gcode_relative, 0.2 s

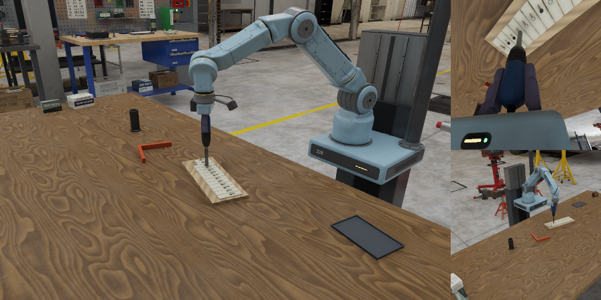R 649 -170 164, -1 0 -100, 71 71 -1, 28. Base. Camera 1269 695 551, -58 -71 -40, -78 63 0

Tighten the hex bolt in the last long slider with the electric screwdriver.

G91 G1 X0.3 Y0.1 Z-1.0 A0.0 B0.0 C0.0 S0.0
